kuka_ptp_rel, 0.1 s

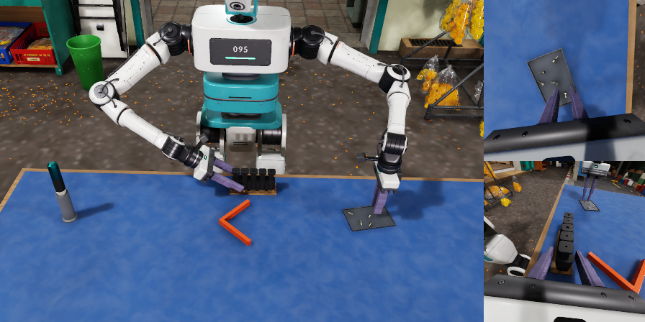R joints 57 47 -91 106 -67 29 -64, 374 10 38, -2 84 -55, 100 2 -1, 56. L joints 59 66 -68 82 -101 81 -75, 468 464 32, 1 0 -100, -100 -1 -1, 25. Torso joints 342. Base. Camera 1529 54 1082, -77 -2 -64, -4 100 1

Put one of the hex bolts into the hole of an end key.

R: PTP_REL {A1 -0.17, A2 -0.92, A3 -0.24, A4 -0.67, A5 -0.40, A6 -0.39, A7 0.26}
